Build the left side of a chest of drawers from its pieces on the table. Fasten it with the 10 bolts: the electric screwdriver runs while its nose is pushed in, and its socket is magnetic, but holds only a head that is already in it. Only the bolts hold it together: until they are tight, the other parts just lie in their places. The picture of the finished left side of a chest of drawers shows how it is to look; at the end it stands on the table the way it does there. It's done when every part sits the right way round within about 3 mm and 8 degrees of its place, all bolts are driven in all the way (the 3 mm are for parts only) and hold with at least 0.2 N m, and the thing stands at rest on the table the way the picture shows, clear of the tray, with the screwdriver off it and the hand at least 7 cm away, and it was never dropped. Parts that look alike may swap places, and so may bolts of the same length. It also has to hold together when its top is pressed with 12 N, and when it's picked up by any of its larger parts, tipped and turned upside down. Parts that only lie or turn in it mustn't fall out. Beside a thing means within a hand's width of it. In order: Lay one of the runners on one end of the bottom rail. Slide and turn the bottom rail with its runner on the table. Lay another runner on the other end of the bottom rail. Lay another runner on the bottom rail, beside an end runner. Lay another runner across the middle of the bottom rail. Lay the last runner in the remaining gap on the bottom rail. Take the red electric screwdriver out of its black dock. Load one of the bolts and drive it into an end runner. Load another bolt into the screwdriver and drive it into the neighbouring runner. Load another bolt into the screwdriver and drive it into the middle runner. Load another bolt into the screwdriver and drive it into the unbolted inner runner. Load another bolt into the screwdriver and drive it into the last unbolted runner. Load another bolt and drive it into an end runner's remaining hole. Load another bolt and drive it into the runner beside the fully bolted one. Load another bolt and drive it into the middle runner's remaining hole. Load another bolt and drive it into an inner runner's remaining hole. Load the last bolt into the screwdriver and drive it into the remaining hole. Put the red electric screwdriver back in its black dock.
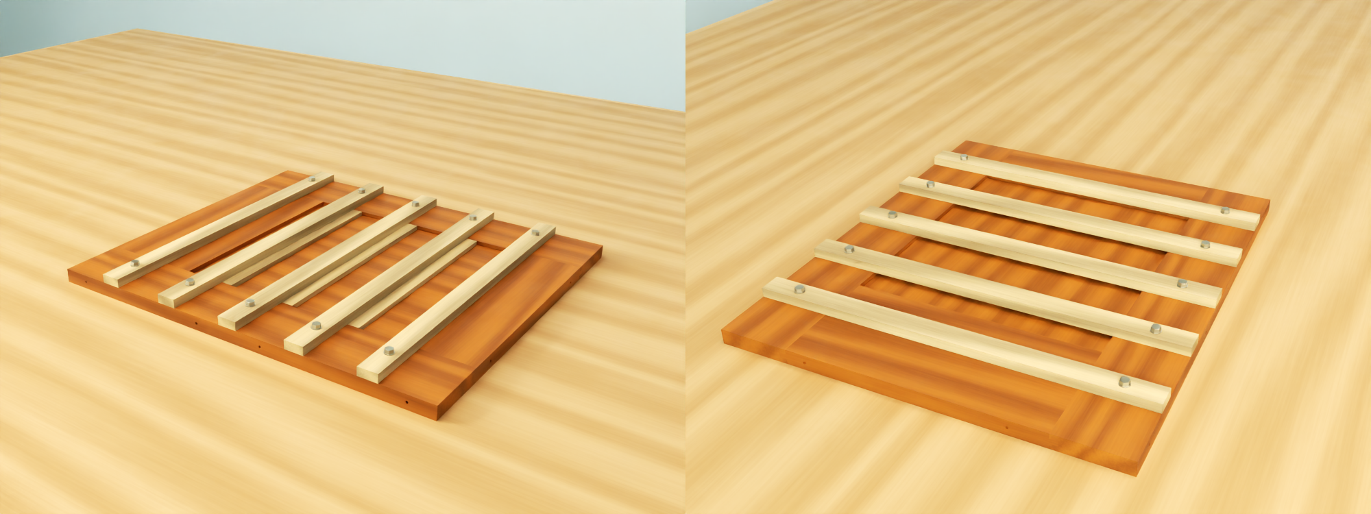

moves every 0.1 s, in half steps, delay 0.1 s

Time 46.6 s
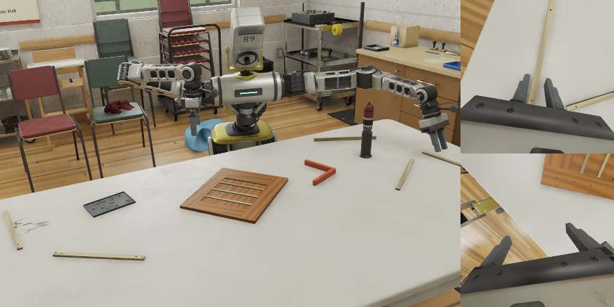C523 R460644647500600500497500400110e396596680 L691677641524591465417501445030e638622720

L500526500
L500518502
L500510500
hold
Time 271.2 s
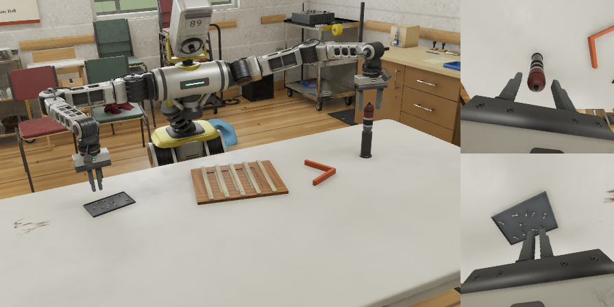C523 R380668576500600500404500471011e336607633 L624639655500600501401500486059e577591710

R485522479500556500500 L502544500
R493532490500524502500 L500532500
R498524498 L500518500
R500510500500502500500 L500506500500500500460
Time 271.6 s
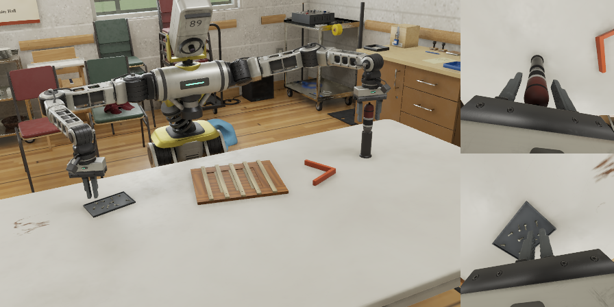C523 R378674574500600500400500497011e337608632 L624647655500600500401500486059e578593711

L500500500500500500460
L500498500500500500461
hold
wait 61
R498496500
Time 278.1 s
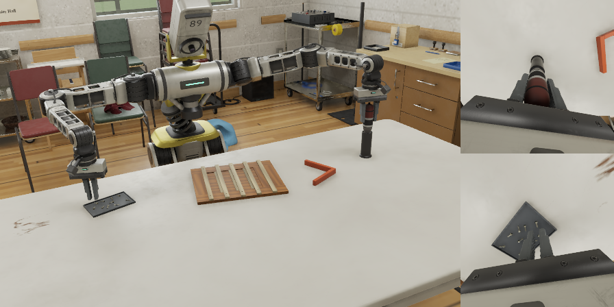C523 R378674574500600500400500497011e337608632 L624647655500600500401500486036e578593711

R498484500
R500482500
R500502500
R500518500
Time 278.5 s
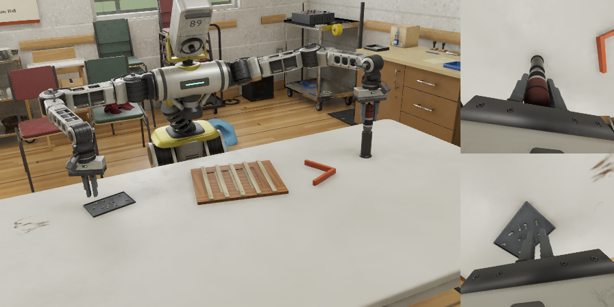C523 R378672573500600500400500497011e337608632 L624647655500600500401500486036e578593711

R500516502
hold
R500500500
hold
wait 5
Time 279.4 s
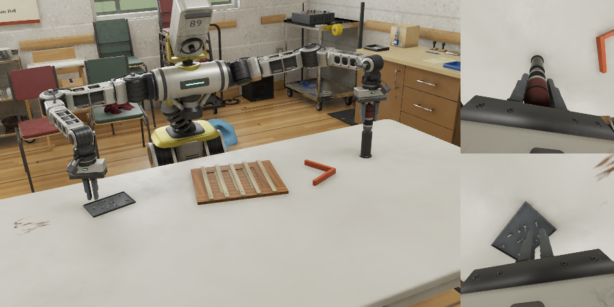C523 R378674574500600500400500497011e337608632 L624647655500600500401500486036e578593711

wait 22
R500506500500498500500
R500520500
R498526500500496500500
R498526500
R500520500500498500500
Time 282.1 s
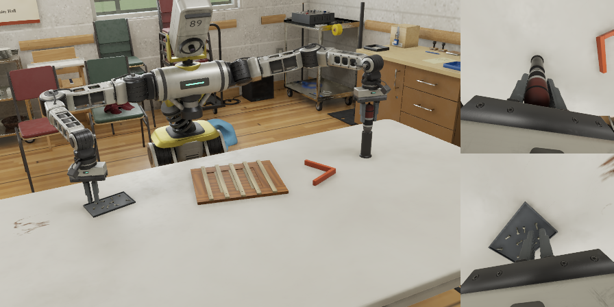C523 R378678574500600500400500495011e337608631 L624647655500600500401500486036e578593711

R500514500
R500510500
R500508500
R500506500
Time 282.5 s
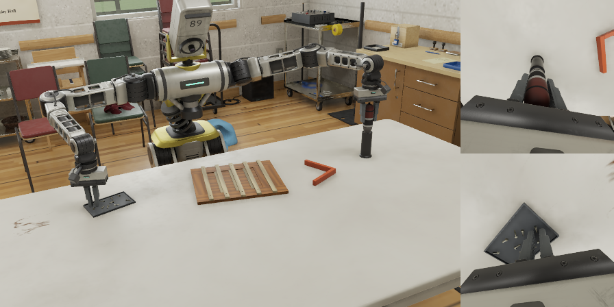C523 R378681574500600500400500494011e337608631 L624647655500600500401500486036e578593711

R500506500
R500506500
R500506500
hold
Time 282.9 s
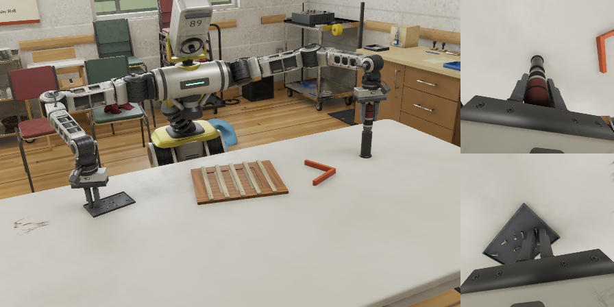C523 R378682574500600500400500494011e337609630 L624647655500600500401500486036e578593711

hold
R500502500500500500490
hold
hold
hold
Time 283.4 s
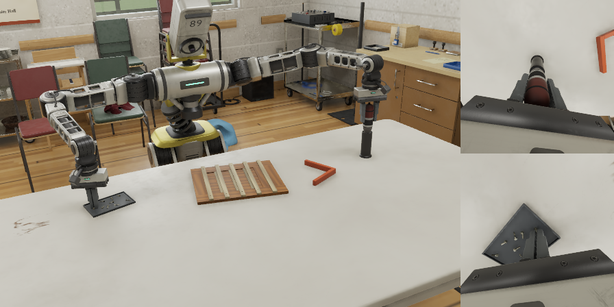C523 R378682574500600500400500494002e338609630 L624647655500600500401500486036e578593711

hold
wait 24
R500498500500498500500 L500494500
R500480500500494498500 L500476502
R510460503502488496500 L500450502
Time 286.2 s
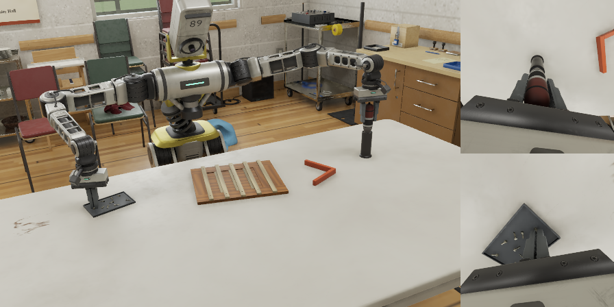C523 R378681573500600500400500492002e337608631 L624645655500600500401500486036e578593711

R543458513503474490500 L498426500
R575468522505458484500 L500414498
R594480526505450478500 L500410498
R600486528503446476500 L496414496
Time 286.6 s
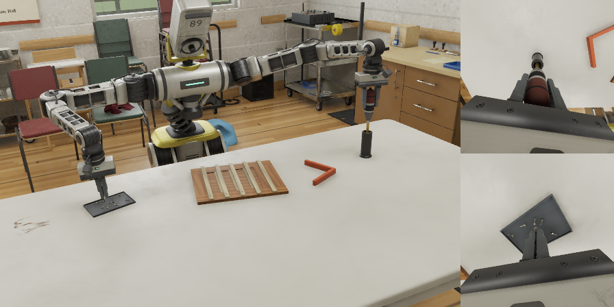C523 R395673578513599505409514460002e339608629 L624625655500600500401500486036e576587708

R602490530501446476500 L483424483498500504500
R602490530498448474500 L466440466498500506500
R600488530496448472500 L445468447497500510500
R600486530494448470500e524498468 L424492438495500512500
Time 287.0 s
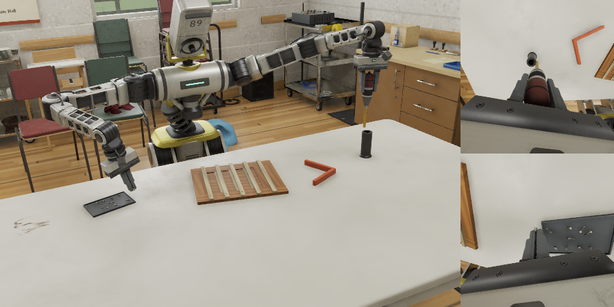C523 R415671584527596511433527431002e343609622 L617615648496600498401495486036e574582701

R602486532492448470500 L411504445495500514500
R602488532490450471500 L403506458493500514500
R600488530488452471500 L400506468493500514500e501506524
R600486528486452469500e538506464 L398504474493500514500
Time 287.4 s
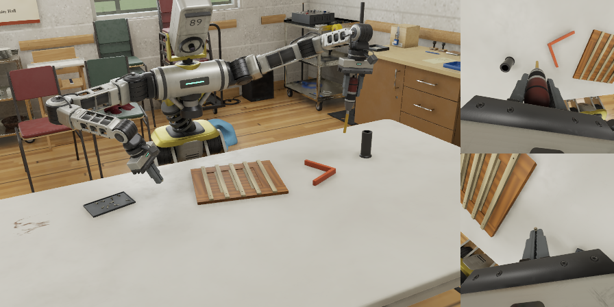C523 R437668591541589518471532410002e350611614 L596617638486599494402485486036e575582704

R600486530484454467500 L396504474493500514500
R600488532482456467500 L394506474493500514500
R600488532480456467500 L394508472495500516500
R602486528478456465500e552518465 L396506472495500516500
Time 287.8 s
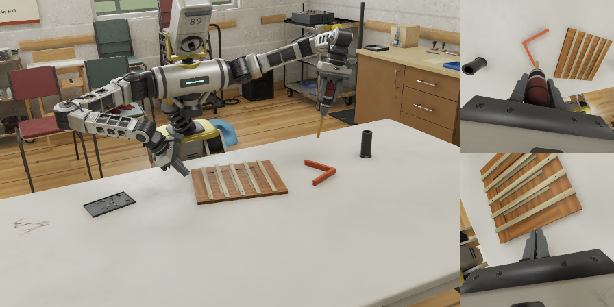C523 R462665599557579524516519403002e360613606 L571618631474596489405473488036e576583707

R600486528478460465500 L396506474493500514500
R590488527478466469500 L394506476493498514500e498500496
R565498522485478479500 L394504476493498514500
R539510514493490488500 L396506474493500514500
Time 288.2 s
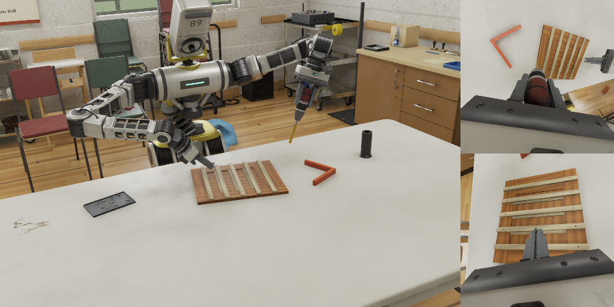C523 R478663604565571528538502408002e372618600 L551620626466593485407464488036e575583705

R518510505 L396506472493500516500
L396504474495500516500e492490474
R498500500500500500500 L396504476495500514500
L396504476493500514500
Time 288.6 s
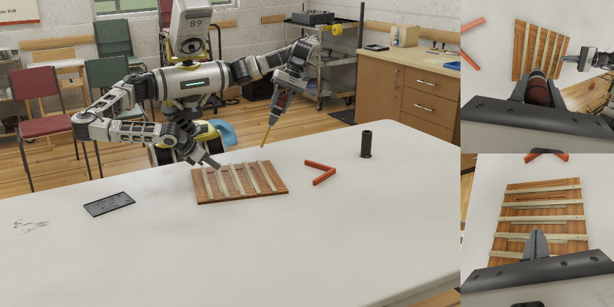C523 R481664605566570528539500408002e373619599 L528622621456588481412454490036e574582699

L398508476493500514500
L406512476493498512500e488490463
L424522476495498510500
L443532481
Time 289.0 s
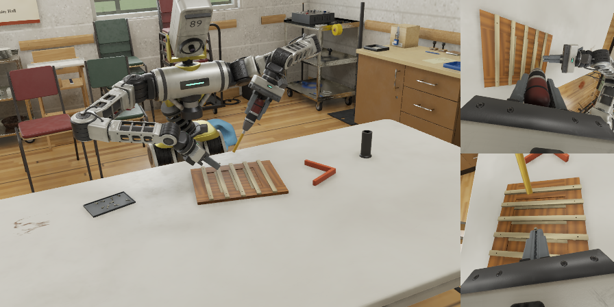C523 R481664605566570528539500408002e373619599 L507626615449583477416446492036e571580691

L461534486498500504500
L475528489
L490516495
R500498500
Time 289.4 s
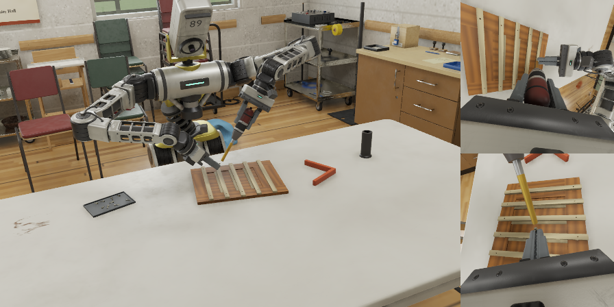C523 R481664605566570528539500408002e373619599 L502631613448582477417445493036e570581686

hold
hold
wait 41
R502500500
R506500500
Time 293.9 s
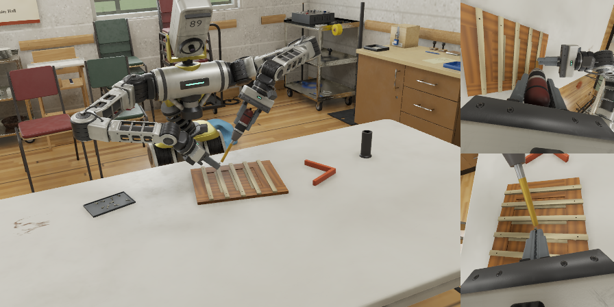C523 R481664605566570528539500408002e373619599 L502631613448582477417445493036e570581686

R506498500
hold
R502496500
R502494500 L500498500500498502500
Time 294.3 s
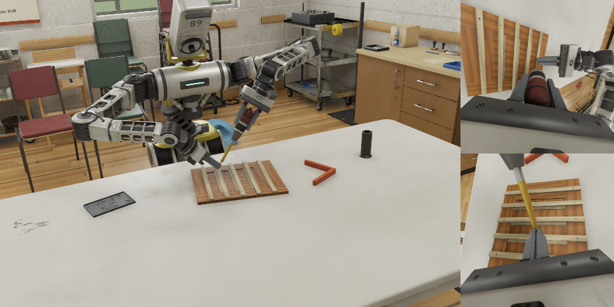C523 R482663605566570528539500408002e374619599 L502631613448582477417445493036e570581686

R502496498 L500498500510484505500
R502498498 L500498502521468509500
R502498502 L500498502527460510500
R502500506 L502500502527460512500e492482502
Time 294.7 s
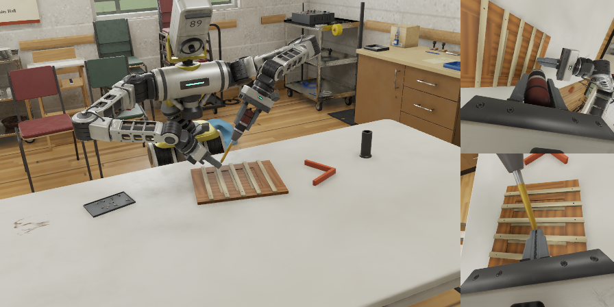C523 R482663604566570528539500408002e375619599 L502631613448582477424443469036e570580687

R500498504 L502500500527460512500
R496494500 L500498500527460510500
R498496498 L500498500525460511500
R502498500 L500502502527458510500
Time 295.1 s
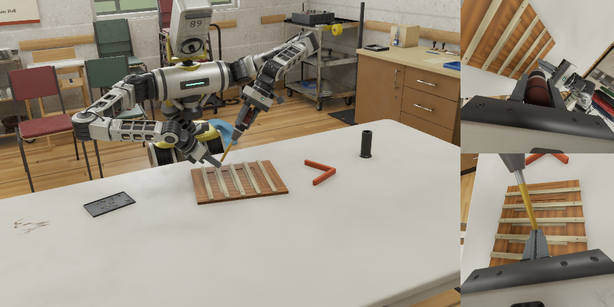C523 R482663605566570528539500408002e374619599 L502631613447582477444446437036e568576687

L502502502527458510500
R502498500 L500500500527460510500
L500500500527460510500
L500500502527460510500
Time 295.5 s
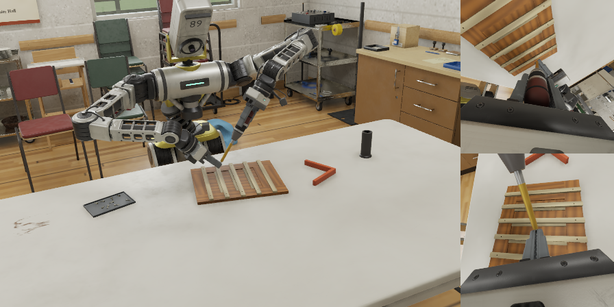C523 R482663605566570528539500408002e375619599 L503631613447582477472457414036e567573688

L500500502527460510500
L498500502527460510500
L500500502529460510500
L500498502529460510500
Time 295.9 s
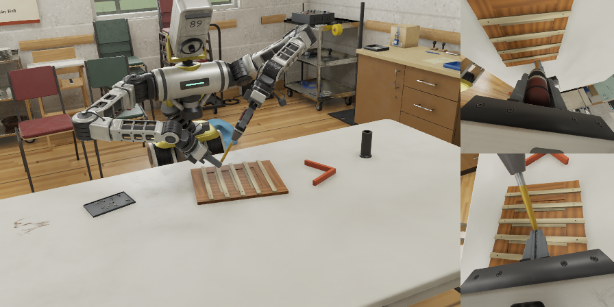C523 R482663605566570529540500408001e375619599 L502632614447582477508478403036e565570688

L500498502527460510500e496494498
L500498502527460510500
L500500502527458512500e500500500
L500500502527460510500
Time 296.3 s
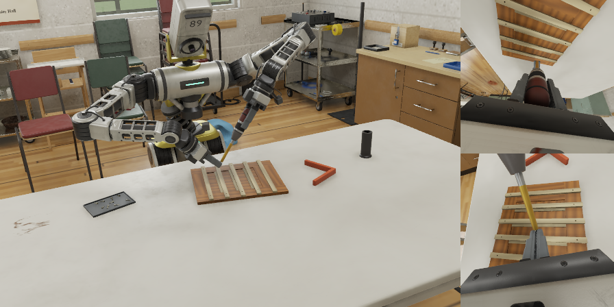C523 R482663605566570529540500408001e375619599 L502632614448582476540499408036e565569688

L500498502518476507500e500500498
hold
hold
hold
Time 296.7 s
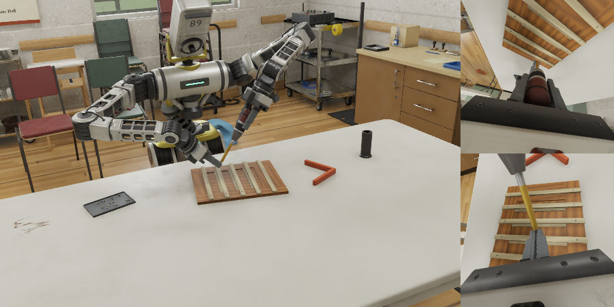C523 R482663605566570529540500408002e375619599 L502632614448582477546504411036e565569688

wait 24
R500500500498500500514
R500500500498500500511
R500500500500500500500
hold
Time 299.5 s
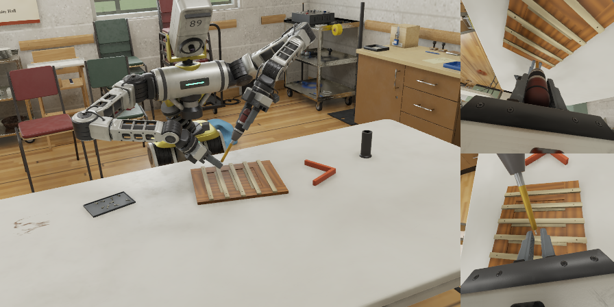C523 R482663605566570528540500408013e375619599 L502632614448582478545505411036e565569688

hold
R488490497 L506484502498502498500
R469480490498500502500 L512468501494508494500
R443482481496500508500 L495470484485532481500
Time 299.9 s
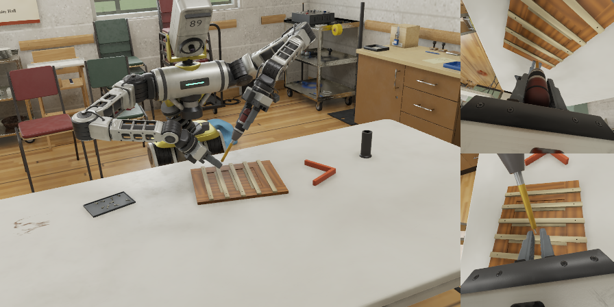C523 R480661604566570528540500408013e372617600 L503630614448583477544503410036e565568689

R416494477493500516500 L470488460476558467500
R402504474491500523500e444470527 L451500445474572460500
R398508474491500525500 L449502445474578460500
R396512474491500525500 L451500447478582463500
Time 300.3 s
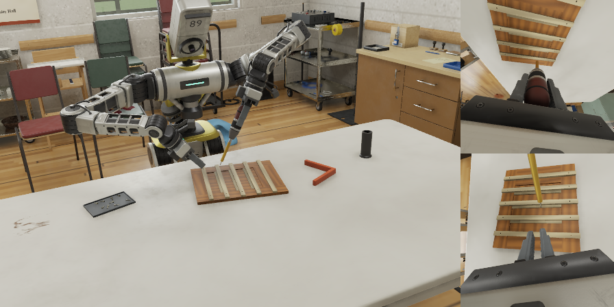C523 R462660599556579524539500408013e360612606 L496628605462591484499482402036e553566673

R396514472489500525500 L449498445482582465500
R396514472490500527500 L449500445486584467500e415504421
R396512474490500527500 L449500445490586467500
R396512474489500525500 L451500445494586468500
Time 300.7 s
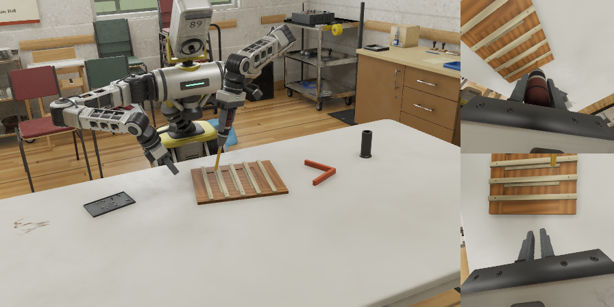C523 R439663593540590517539500408013e350609614 L486628593480598492436481426036e534567655

R396512474491500525500 L451502445496586472500
R396510472489500525500 L457516452501574478500
R396510472489500525500 L468536464503558482500
R396510472490500527500 L481544479501534490500
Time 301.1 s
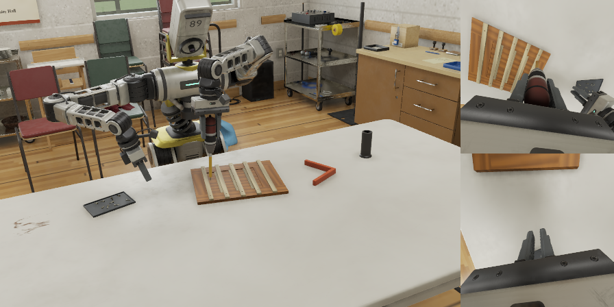C523 R416666587523597509539500408013e343608623 L475631583497600499403497475036e514577643

R398512472490502527497 L493540490500514496500
R402514474489502525500 L502524496
R408520475491500523500
R437528484495500514500
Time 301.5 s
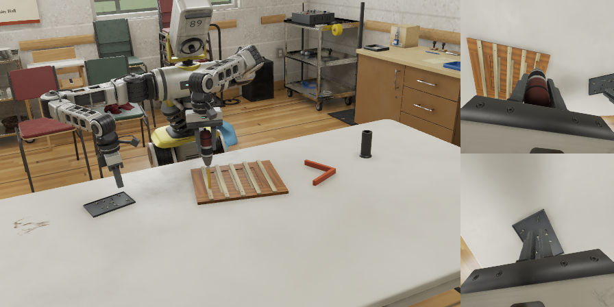C523 R394668581505600502538500408009e338608629 L474638580501600500401501486036e512580642

R472534494498500506500
R492526498498500502500
R500510500
L500498502
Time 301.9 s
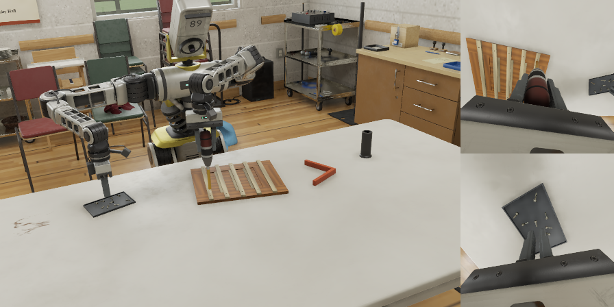C523 R388674579500600500538500408009e338608630 L474638580501600500401501486036e512580642

hold
hold
hold
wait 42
R500508500 L500500498
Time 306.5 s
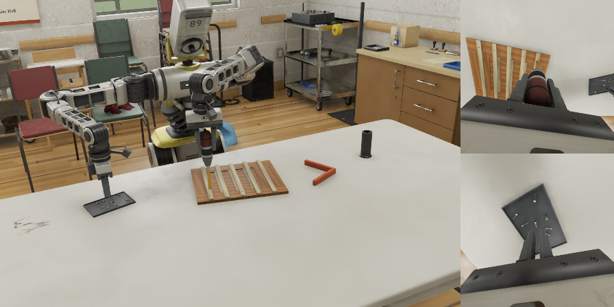C523 R388674579500600500538500408009e338608630 L474638581501600500401501486036e512580642

R500520502 L500504496
R500524502502502502500 L500506496
R500522500 L500504496
R500518500 L502502498
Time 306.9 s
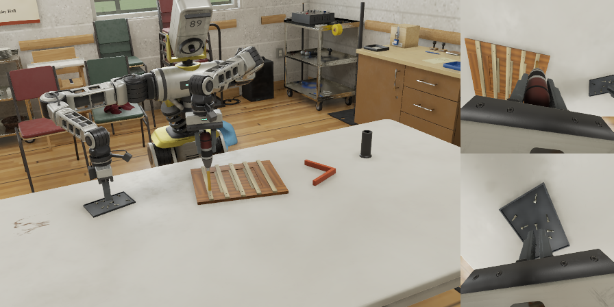C523 R388679579499600501537501407009e338609629 L474640580501600500401500486036e512581641

R500512502 L500502500
R500508500
R500508500 L500500500
R500508500 L500502500
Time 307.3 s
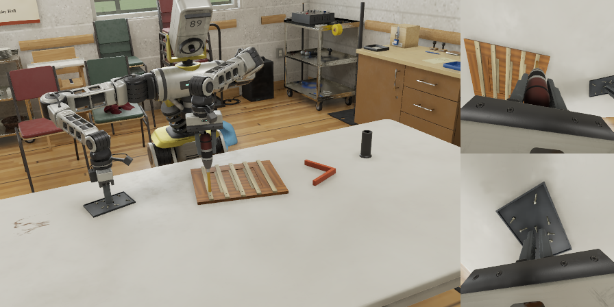C523 R388681579500600501537501407009e339609629 L474640580501600500401501486036e512581641

R500508500
R500506500 L500500502
R500504500 L500502502
hold
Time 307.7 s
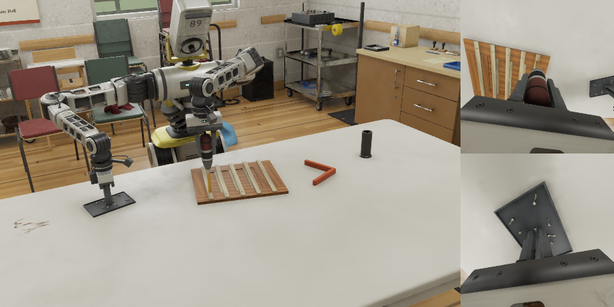C523 R388682579499600501537501407009e339609628 L474641580501600499401501486036e512581641

L502500500
R500504500500500500491 L500500500
hold
hold
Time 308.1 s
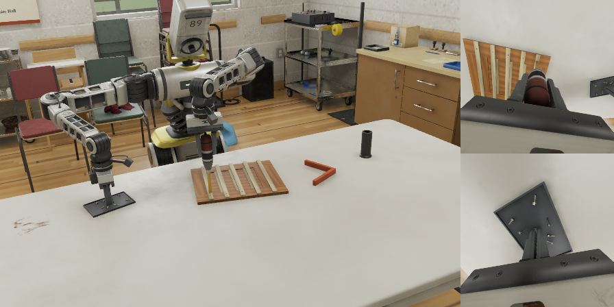C523 R388682579500600500537501407001e339609628 L474641580501600499401501486036e512582641

hold
hold
hold
hold
hold
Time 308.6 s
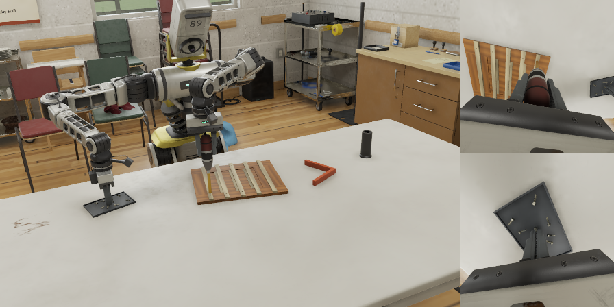C523 R388682579500600500537501407001e339609628 L474641580501600499401501486036e512582641

hold
hold
hold
hold
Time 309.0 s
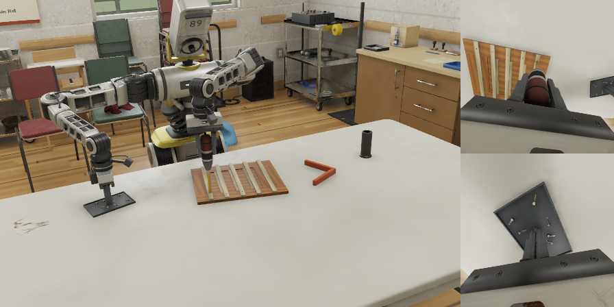C523 R388682579500600500537501407001e339609628 L474641580501600499401501486036e512582641

hold
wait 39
R500500500
R502480502500500498500 L500500500
R510460505500502494500 L500504500
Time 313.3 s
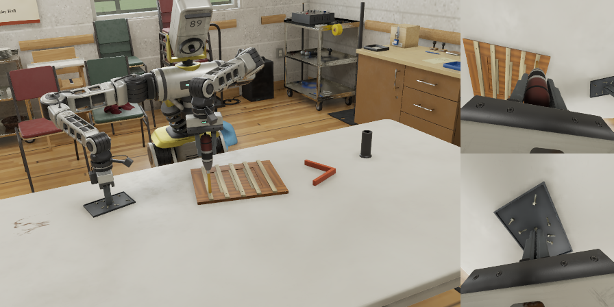C523 R389681579500600500537500407002e338609629 L474642580501600500401501486036e512582641

R541458516501506486500 L500504500
R578470523503510478500 L500504500
R598486530502512474500 L502502498
R606496534502512472500 L502502498
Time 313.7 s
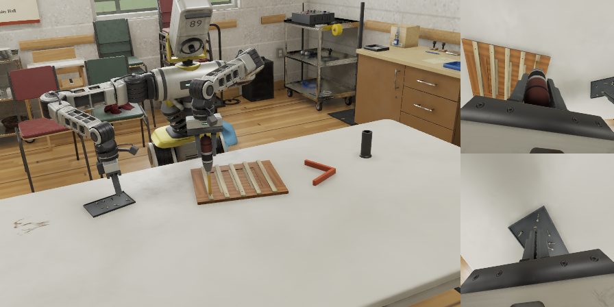C523 R403674584514599501531496405002e339609628 L474643580500600500401500486036e512582641

R608498536504512470500e515500477 L502504500
R608498536506510470500 L500506502
R608498536506510470500 L500508502
R608500536506512472500e524510468 L498508500
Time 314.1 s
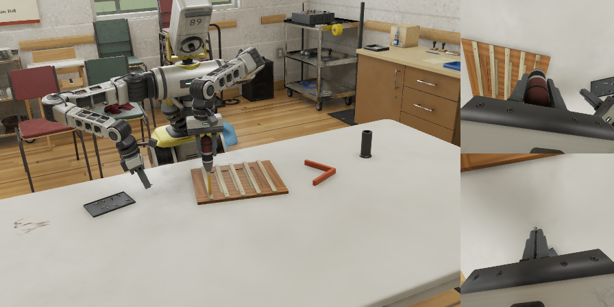C523 R430674593538592503520494402002e343610622 L474643580500600499401500486036e513582641

R608496534506512472500 L498508498e494508500
R608496534506510470500e534512462
R606496532506510470500 L500508498
R606492532506510472500 L502508500
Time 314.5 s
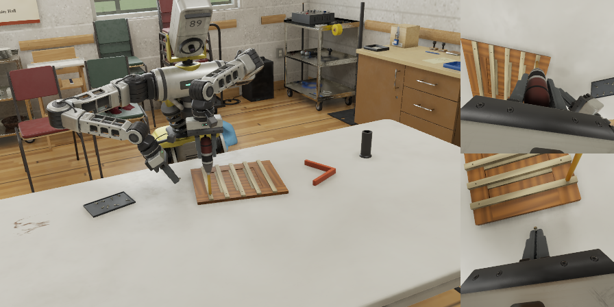C523 R450673600556583503512496401002e351613614 L474643580501600500401501486036e512582641

R604498534508510471500
R598500530508508473500
R563514520505506482500
R529528508e519518489
